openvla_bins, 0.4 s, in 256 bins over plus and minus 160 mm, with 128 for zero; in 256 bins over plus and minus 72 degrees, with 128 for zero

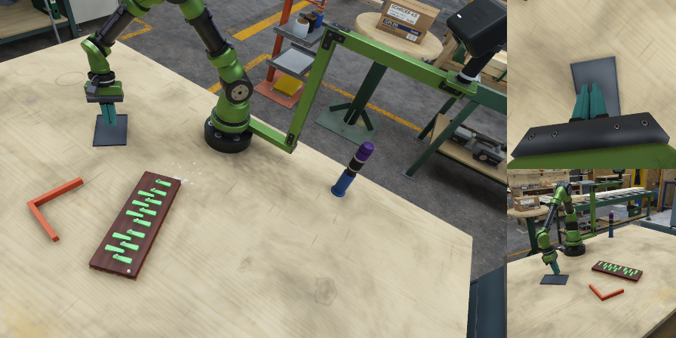R -448 -150 894, -11 81 58, -95 8 -30, 6. Camera 1460, 18 -64 -74

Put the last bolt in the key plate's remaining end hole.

174 171 91 88 123 96 0
